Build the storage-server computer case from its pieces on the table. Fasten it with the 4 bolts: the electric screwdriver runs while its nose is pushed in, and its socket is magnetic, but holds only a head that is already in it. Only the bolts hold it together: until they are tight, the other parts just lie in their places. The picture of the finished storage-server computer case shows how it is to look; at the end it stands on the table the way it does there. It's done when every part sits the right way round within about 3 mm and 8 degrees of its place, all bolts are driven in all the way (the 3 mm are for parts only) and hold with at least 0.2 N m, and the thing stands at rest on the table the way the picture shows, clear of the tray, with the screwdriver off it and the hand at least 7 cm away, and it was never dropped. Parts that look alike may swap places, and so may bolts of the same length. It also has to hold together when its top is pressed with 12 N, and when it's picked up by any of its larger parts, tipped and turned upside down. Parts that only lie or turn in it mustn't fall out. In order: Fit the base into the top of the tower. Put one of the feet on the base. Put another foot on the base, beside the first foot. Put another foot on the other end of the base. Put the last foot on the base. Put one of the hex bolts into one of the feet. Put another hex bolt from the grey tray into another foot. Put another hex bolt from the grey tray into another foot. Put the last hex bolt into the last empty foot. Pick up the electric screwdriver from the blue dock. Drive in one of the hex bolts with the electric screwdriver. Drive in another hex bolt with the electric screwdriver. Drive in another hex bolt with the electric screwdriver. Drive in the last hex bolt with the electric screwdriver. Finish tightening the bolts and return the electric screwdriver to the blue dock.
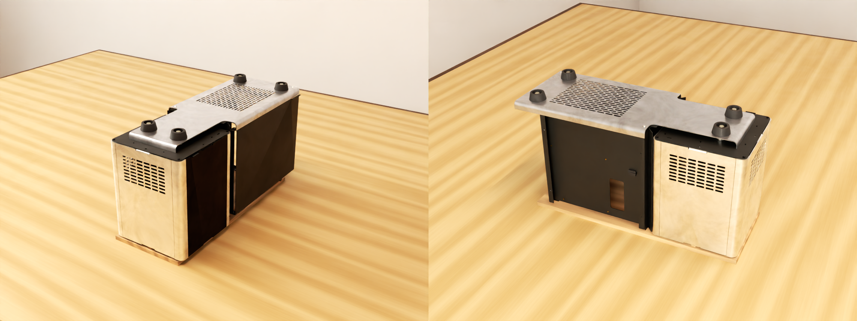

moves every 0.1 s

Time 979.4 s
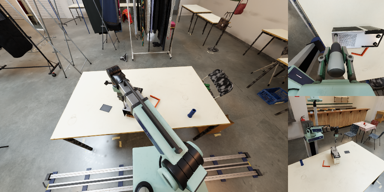C551 R458648369502600499524501597034e472596351

R500504500
R500504500
R500505500
R500505500
R500505500
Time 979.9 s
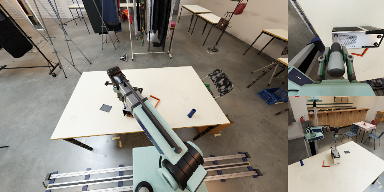C551 R458650369502600499524501597034e471598351

R500505500
R500503500
hold
R500503500
hold
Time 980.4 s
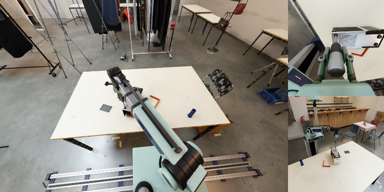C551 R458650369502600499524501597034e472598351

hold
hold
hold
hold
R500504500
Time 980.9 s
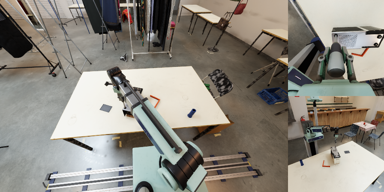C551 R458650369502600499524501597034e472598351

hold
R500503500
hold
hold
hold
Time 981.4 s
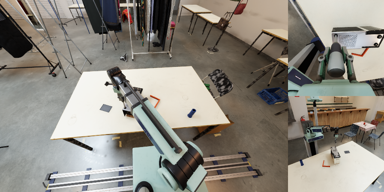C551 R458650369502600499524501597034e472598351

hold
hold
hold
hold
hold
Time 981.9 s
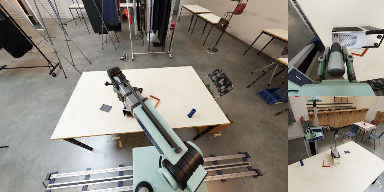C551 R458650369502600499524501597034e472598351

hold
hold
hold
hold
hold
